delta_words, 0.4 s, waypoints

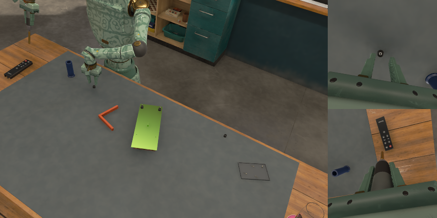R -742 883 1524, -15 95 -26, -86 0 50, 33. L -340 1128 1293, 0 100 -1, -96 0 28, 32. Base. Camera 1930, 7 71 70, 100 -9 0

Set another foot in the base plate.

R up 1 close 10 L right 5 down 25 near 1 tipaway 0 B500500500
